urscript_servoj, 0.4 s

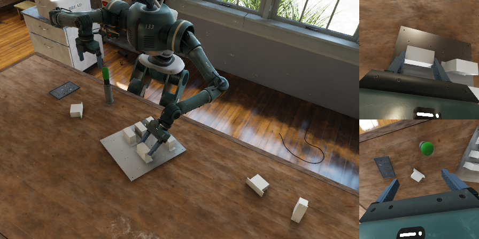R joints 98 31 -75 106 -78 106 -103, 406 -97 273, 0 0 -100, 0 100 0, 110. L joints 30 60 -34 95 -115 47 -1, 571 349 66, 66 -25 -71, -36 -93 0, 66. Torso joints 334. Base. Camera 1291 890 1091, -65 -34 -68, -51 86 5
servoj([1.7145, 0.5431, -1.3142, 1.8419, -1.3561, 1.8526, -1.7960]) # right
rq_move(0) # right
servoj([0.5252, 1.0465, -0.5996, 1.6546, -2.0139, 0.8156, -0.0099]) # left
rq_move(103) # left
set_torso([0.334])
set_base([0.000, 0.000, 0.0000])

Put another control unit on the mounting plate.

servoj([0.5148, 1.0476, -0.5990, 1.6517, -2.0096, 0.8026, -0.0145]) # left
rq_move(125) # left
set_base([0.000, 0.000, 0.0001])
